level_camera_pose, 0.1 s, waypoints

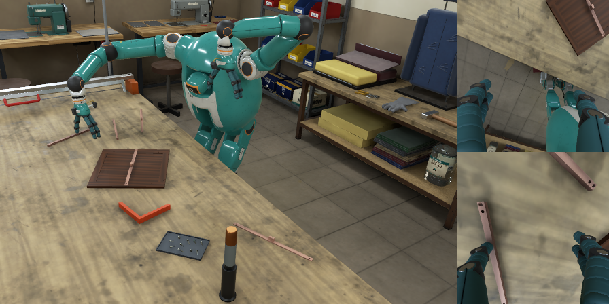R -626 856 1760, 11 99 -7, 81 -13 -57, 126, tips 0 -74 146, 12 73 146, -12 73 146. L 6 550 1569, 0 100 0, -80 0 61, 126, tips 0 75 145, 12 -74 147, -12 -74 147. Base. Camera 890, 2 47 88, 100 -5 0
R343714690511599493581487443126t500500500i500500500m500500500 L501638642500600500420500561126t500500500i500500500m500500500 B500500500

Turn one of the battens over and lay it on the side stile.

R342715690511599492581487443126
